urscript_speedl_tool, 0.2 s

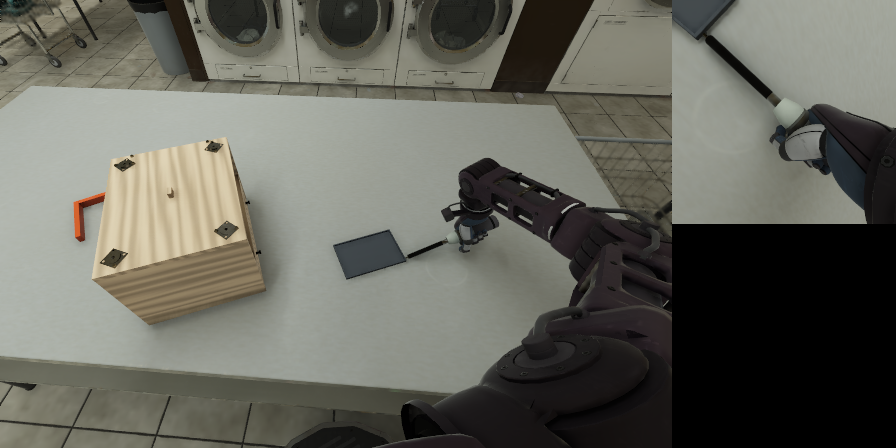R 311 610 399, 32 71 -62, -6 67 74, 0, tips 30 53 86, 17 30 59, 4 29 59, -7 25 54, -19 25 54. Base. Head -26 51. Camera 634, 0 78 62, 100 0 0

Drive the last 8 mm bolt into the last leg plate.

speedl(in_tool([-0.002, -0.021, 0.002, 0.35, 0.05, 0.03]), a=5)
rq_move(255)
set_thumb([0.000, 0.000, 0.000])
set_index([0.000, 0.000, 0.000])
set_middle([0.000, 0.000, 0.000])
set_ring([0.000, 0.000, 0.000])
set_little([0.000, 0.000, 0.000])
set_base([0.000, 0.000, 0.00])
set_head([0.00, 0.00])
